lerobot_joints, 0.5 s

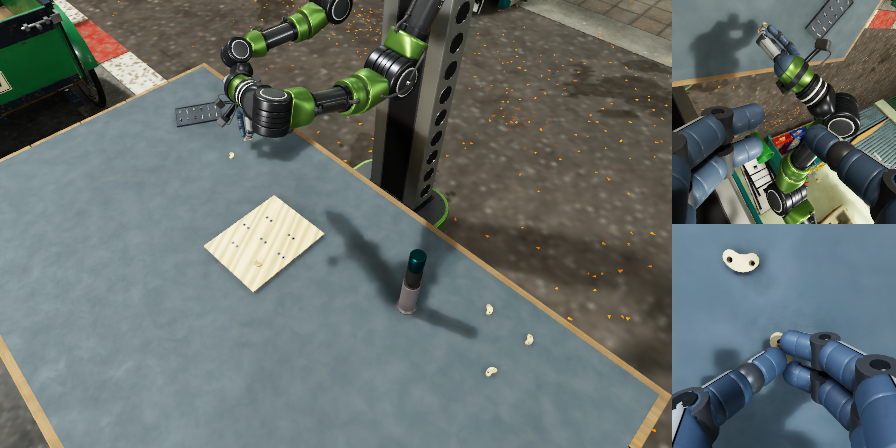R joints 4 -8 98 40 -74 100, 463 -179 48, 11 0 -99, -37 -93 -5, 0, tips 0 -7 144, 12 6 146, -12 6 146. L joints -1 29 80 85 -99 134, 563 13 326, -38 -64 -67, 24 -77 59, 26, tips 0 22 145, 12 -21 147, -12 -21 146. Torso joints 695. Base. Camera 1043 808 992, -43 -45 -78, -72 70 0
{"right_j1.pos": 4.3, "right_j2.pos": -7.7, "right_j3.pos": 98.5, "right_j4.pos": 40.2, "right_j5.pos": -74.5, "right_j6.pos": 100.0, "right_grip.pos": 0, "right_thumb_x.pos": 0.0, "right_thumb_y.pos": -7.0, "right_thumb_z.pos": 144.3, "right_index_x.pos": 11.5, "right_index_y.pos": 6.4, "right_index_z.pos": 145.7, "right_middle_x.pos": -11.5, "right_middle_y.pos": 5.9, "right_middle_z.pos": 146.1, "left_j1.pos": -1.2, "left_j2.pos": 28.5, "left_j3.pos": 79.5, "left_j4.pos": 84.9, "left_j5.pos": -98.8, "left_j6.pos": 133.7, "left_grip.pos": 20, "left_thumb_x.pos": 0.0, "left_thumb_y.pos": 21.9, "left_thumb_z.pos": 145.4, "left_index_x.pos": 11.5, "left_index_y.pos": -20.9, "left_index_z.pos": 146.5, "left_middle_x.pos": -11.5, "left_middle_y.pos": -20.9, "left_middle_z.pos": 146.5, "t1.pos": 694.6, "forward.pos": 0.0, "left.pos": 0.0, "turn_left.pos": 0.0}

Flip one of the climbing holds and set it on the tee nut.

{"right_j1.pos": 3.3, "right_j2.pos": -6.0, "right_j3.pos": 96.3, "right_j4.pos": 51.7, "right_j5.pos": -75.5, "right_j6.pos": 64.3, "right_grip.pos": 0, "right_thumb_x.pos": 0.0, "right_thumb_y.pos": -2.7, "right_thumb_z.pos": 142.8, "right_index_x.pos": 11.5, "right_index_y.pos": 2.6, "right_index_z.pos": 143.7, "right_middle_x.pos": -11.5, "right_middle_y.pos": 1.2, "right_middle_z.pos": 143.8, "left_j1.pos": 1.3, "left_j2.pos": 31.9, "left_j3.pos": 75.7, "left_j4.pos": 91.9, "left_j5.pos": -100.5, "left_j6.pos": 137.0, "left_grip.pos": 21, "left_thumb_x.pos": 0.0, "left_thumb_y.pos": 21.9, "left_thumb_z.pos": 145.9, "left_index_x.pos": 11.5, "left_index_y.pos": -21.2, "left_index_z.pos": 146.6, "left_middle_x.pos": -11.5, "left_middle_y.pos": -21.2, "left_middle_z.pos": 146.6, "t1.pos": 694.6, "forward.pos": 0.0, "left.pos": 0.1, "turn_left.pos": 0.0}
